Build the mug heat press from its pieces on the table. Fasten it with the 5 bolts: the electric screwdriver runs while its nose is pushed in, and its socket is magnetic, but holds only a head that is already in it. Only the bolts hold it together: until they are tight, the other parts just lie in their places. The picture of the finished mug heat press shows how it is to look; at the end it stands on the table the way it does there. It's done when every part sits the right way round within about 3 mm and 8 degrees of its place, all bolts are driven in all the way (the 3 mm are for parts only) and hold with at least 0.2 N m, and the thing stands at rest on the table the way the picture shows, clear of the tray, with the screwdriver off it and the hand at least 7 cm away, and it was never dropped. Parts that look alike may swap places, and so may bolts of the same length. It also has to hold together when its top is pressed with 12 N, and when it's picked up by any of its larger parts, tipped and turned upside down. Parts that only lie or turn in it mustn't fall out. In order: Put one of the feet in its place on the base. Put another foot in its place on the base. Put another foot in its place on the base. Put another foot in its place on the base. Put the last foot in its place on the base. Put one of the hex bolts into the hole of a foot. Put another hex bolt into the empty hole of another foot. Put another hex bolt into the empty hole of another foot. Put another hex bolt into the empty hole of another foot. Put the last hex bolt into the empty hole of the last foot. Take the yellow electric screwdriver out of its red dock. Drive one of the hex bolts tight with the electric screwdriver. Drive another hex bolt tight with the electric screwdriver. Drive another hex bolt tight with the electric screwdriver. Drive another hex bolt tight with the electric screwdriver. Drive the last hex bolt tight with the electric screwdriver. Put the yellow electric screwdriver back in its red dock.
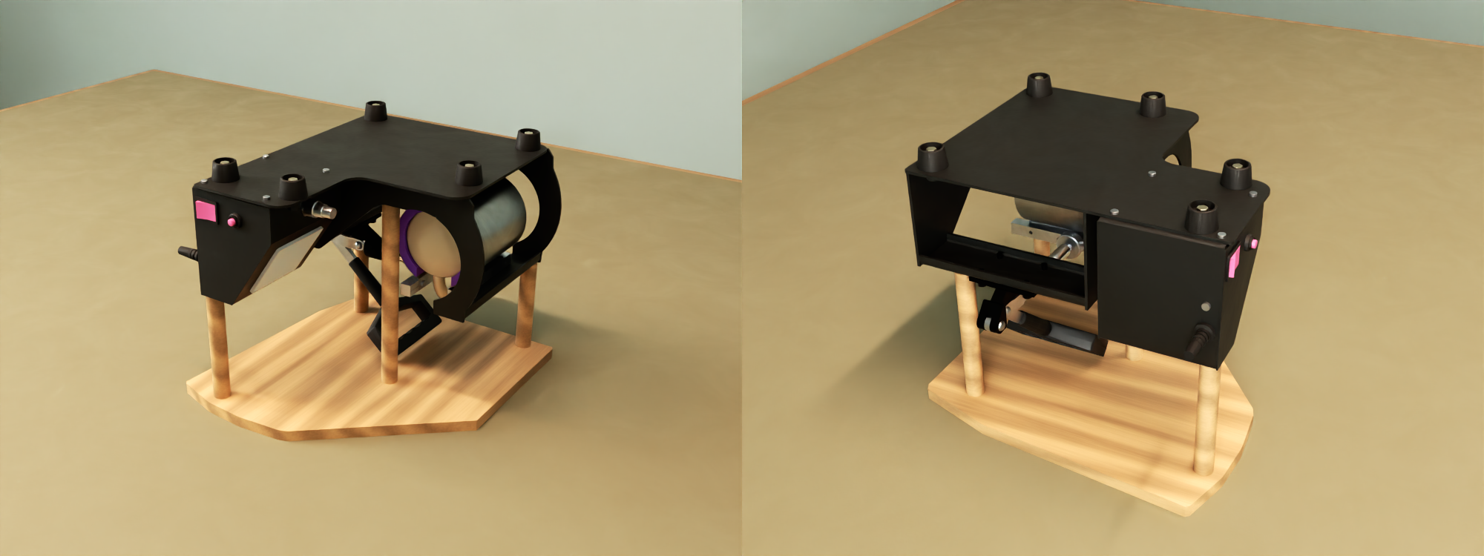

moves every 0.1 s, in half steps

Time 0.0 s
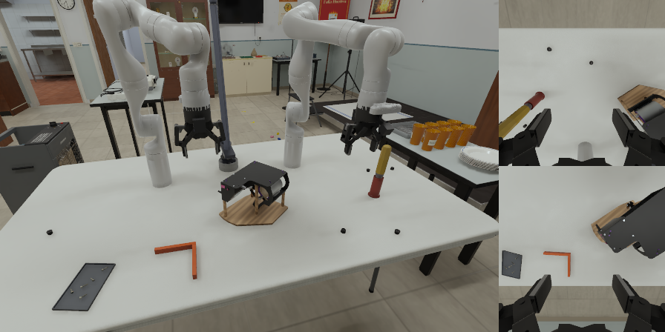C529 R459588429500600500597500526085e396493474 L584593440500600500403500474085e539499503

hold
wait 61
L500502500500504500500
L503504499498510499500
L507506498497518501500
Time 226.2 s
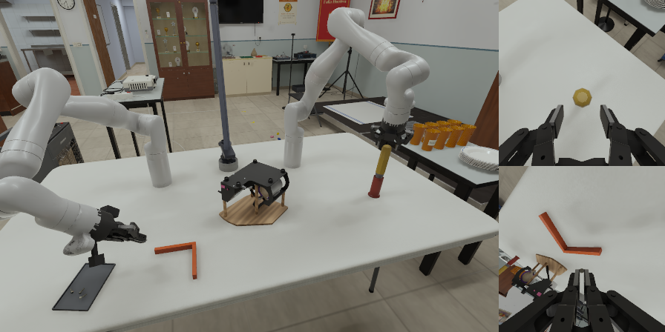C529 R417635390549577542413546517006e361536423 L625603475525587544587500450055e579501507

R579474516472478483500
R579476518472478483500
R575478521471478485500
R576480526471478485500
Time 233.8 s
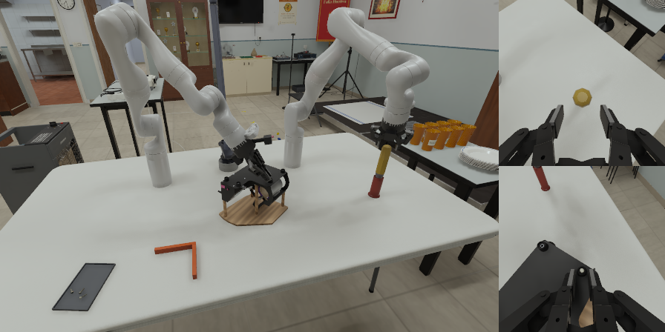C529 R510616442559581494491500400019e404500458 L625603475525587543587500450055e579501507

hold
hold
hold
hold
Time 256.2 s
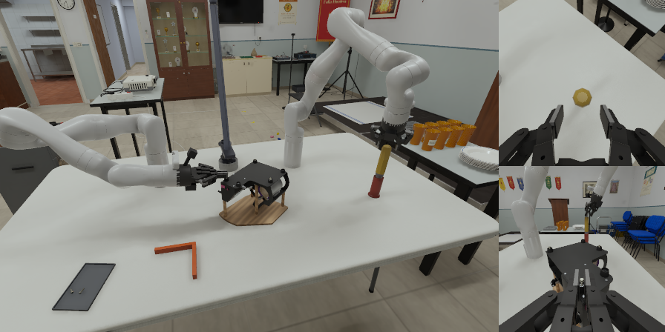C529 R472615445595514528528501404006e327565427 L625603475525587543587500450055e579501507

hold
R500504500500500500514
R500502500500500500513
hold
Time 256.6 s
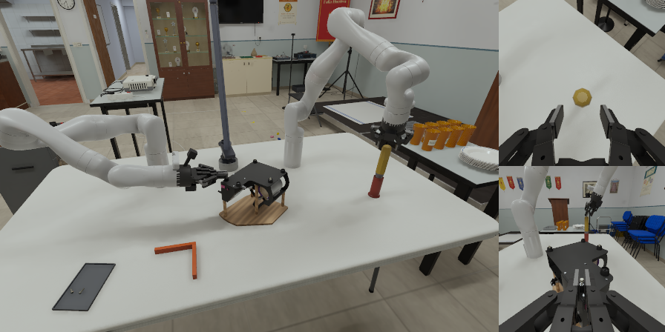C529 R472615445595514528528501404007e327566427 L625603475525587543587500450055e579501507

hold
hold
hold
hold
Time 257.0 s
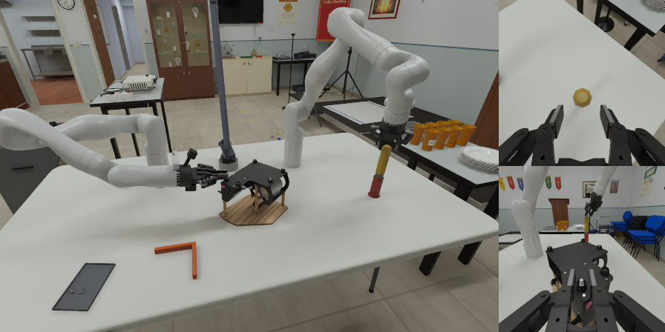C529 R472615445595514528528501404019e327566427 L625603475525587543587500450055e579501507

hold
hold
Re465574509
hold
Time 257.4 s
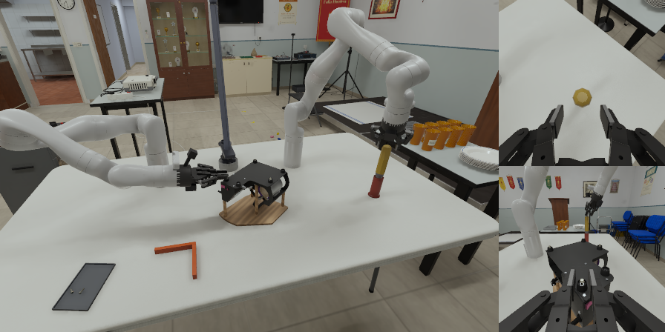C529 R472615445595514528529501404019e326569427 L625603475525587543587500450055e579501507

hold
hold
hold
hold
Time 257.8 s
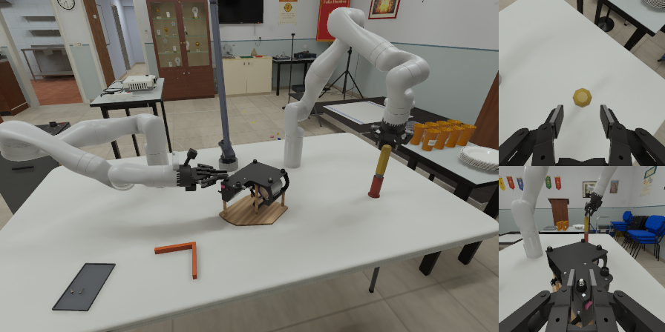C529 R472615444595514528528501404019e323575428 L625603475525587544587500450055e579501507

hold
hold
hold
hold
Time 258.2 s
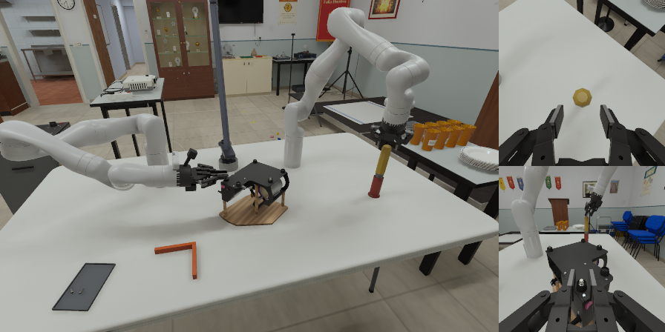C529 R472615445595514528528501404019e323575428 L625603475525587543587500450055e579501507

hold
hold
hold
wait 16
R500494500
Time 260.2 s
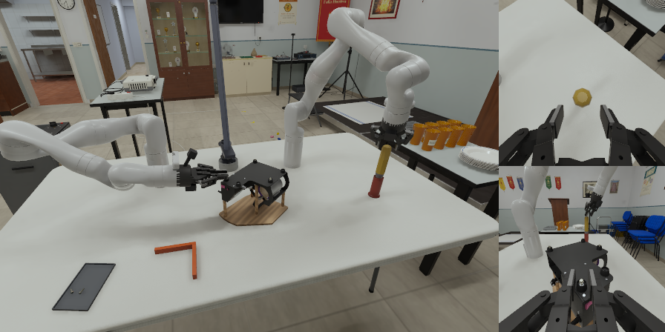C529 R472615445595514528528501404019e323575428 L625603475525587543587500450055e579501507

R500484500
R499468502
R497456501503502503500
R482446498509502512500
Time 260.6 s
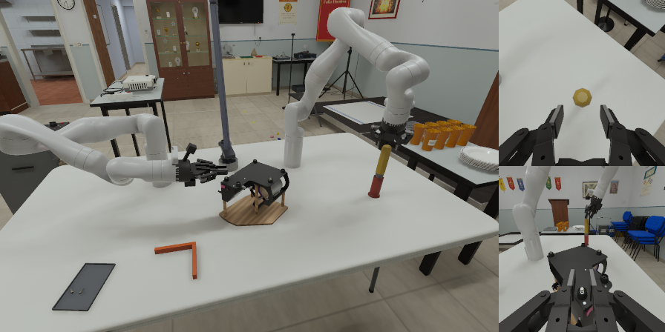C529 R472609445595515528528502404019e323569430 L625603475525587543587500450055e579501507

R462440493514504520500
R439446486518506526500
R424454485521506529500
R415458482523508532500e528344621
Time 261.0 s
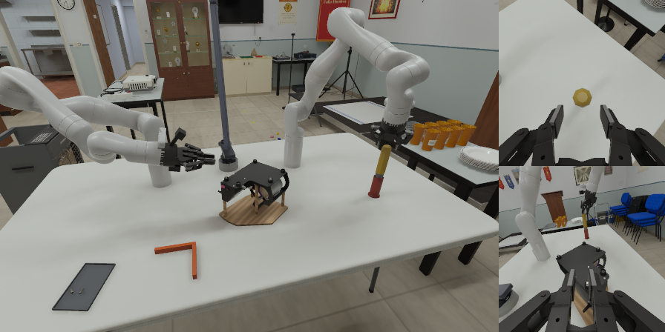C529 R460598442592528526522518404019e323536448 L625603475525587543587500450055e579501507

R410460484523510532494
R406462483521512531500
R404466484521512531500
R402470481521512531500
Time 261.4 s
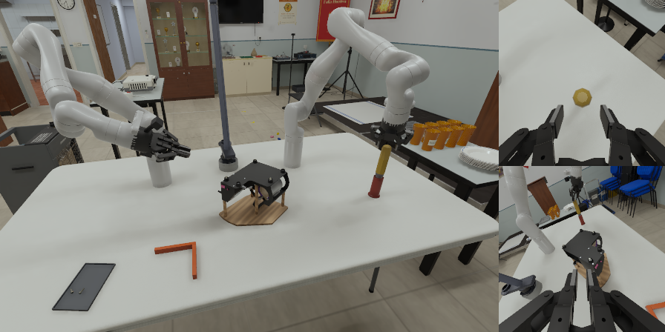C529 R441590439586545524507536407013e332511473 L625603475525587543587500450055e579501507

R403472480521512529500
R403478475521514529500
R403484469519516530500
R404498459519518530500
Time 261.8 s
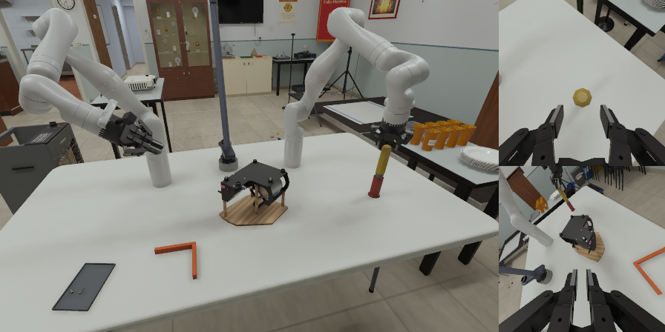C529 R420585434577560522487548413013e341502485 L625603475525587543587500450055e579501507

R409512452519518530500
R416526444516520531500
R425534438514520531500
R434546436514522531500
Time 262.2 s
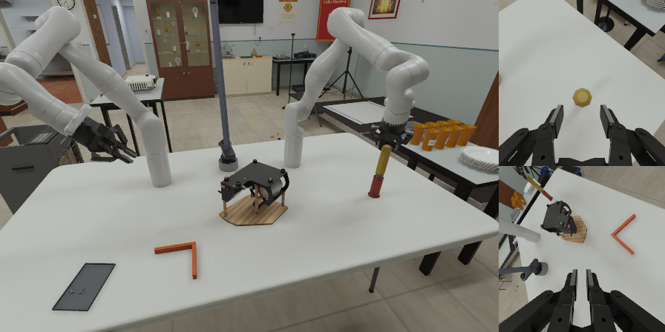C529 R403589423566573519464553423013e344501481 L625603475525587543587500450055e579501507

R443554435512524530500
R454560432511524529500
R462566429511526529500
R472570426511526529500
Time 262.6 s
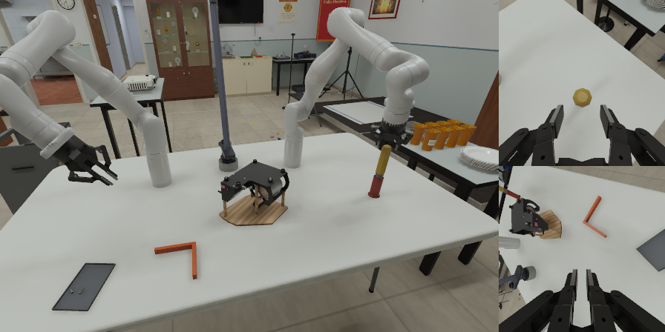C529 R393600409553583516441550437013e346504470 L625603475525587543587500450055e579501507

R474574425508526531500
R478576426506528530500
R479576429504528529500
R477576430502528529500
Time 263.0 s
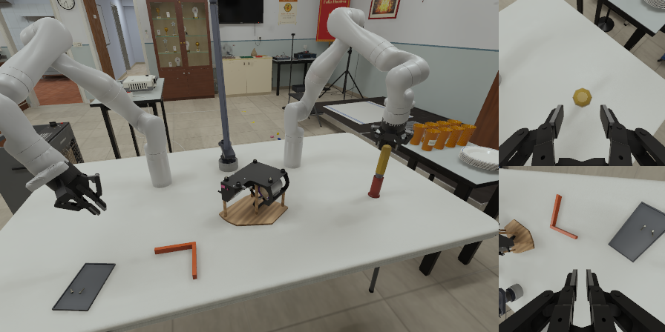C529 R388616394538592512421539453013e351509456 L625603475525587543587500450055e579501507

R476578432500530528500
R477580430500532528500
R481580429500530528500
R481580429498530529500
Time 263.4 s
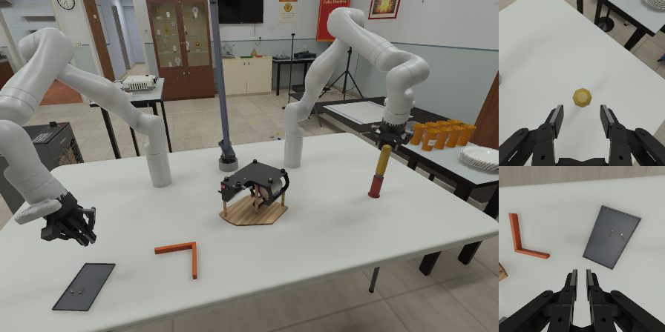C529 R383631380522597507407524473013e358516443 L625603475525587543587500450055e579501507

R480580431496530528500
R481578436495530526500
R479574441494528523500
R483570453495522519500
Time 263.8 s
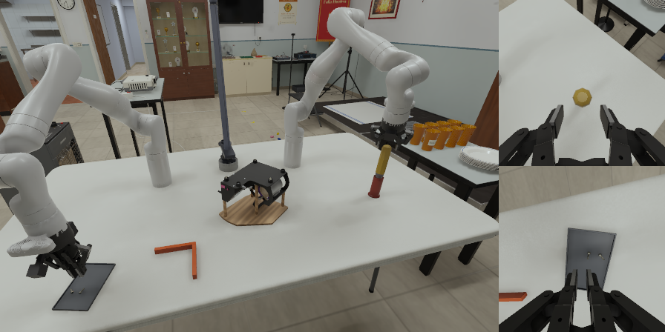C529 R379647366506600502400506494013e368524430 L625603475525587543587500450055e579501507

R488562468495514513500e524536464
R495546483497506508500
R498530495499502504500
R503514499
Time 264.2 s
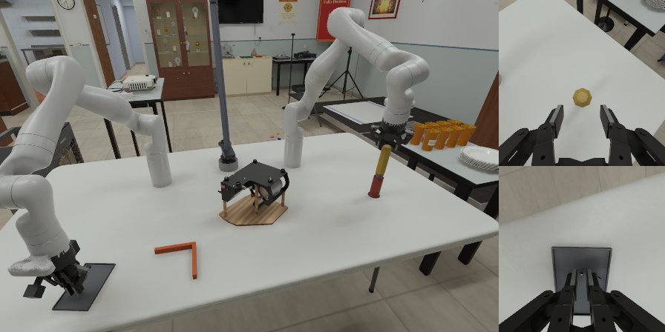C529 R377656362500600500400500501013e371529425 L625603475525587543587500450055e579501507

hold
hold
hold
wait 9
R502504501
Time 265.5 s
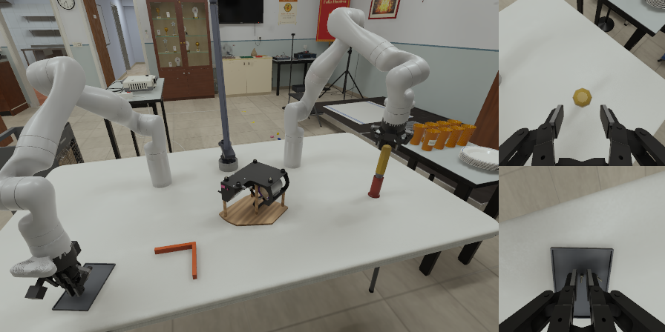C529 R377657362500600500400500501013e372529425 L625603475525587543587500450055e579501507

R502508501
R502510501
R500510500
R502508501
